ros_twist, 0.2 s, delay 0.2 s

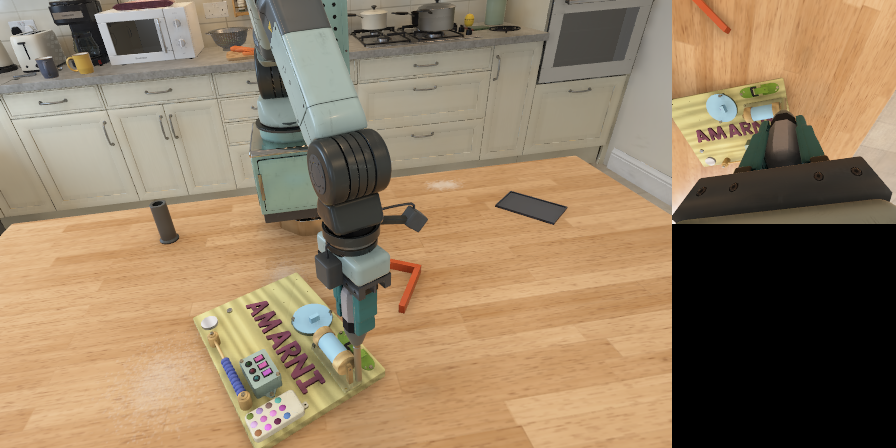R 539 24 161, 0 -1 -100, 91 42 0, 34. Camera 945 -31 575, -84 8 -54, 13 99 -7

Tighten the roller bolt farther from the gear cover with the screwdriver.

twist: {linear: {x: 0.000, y: 0.000, z: 0.000}, angular: {x: 0.00, y: 0.00, z: 0.00}}
gripper: {position: 0.001}
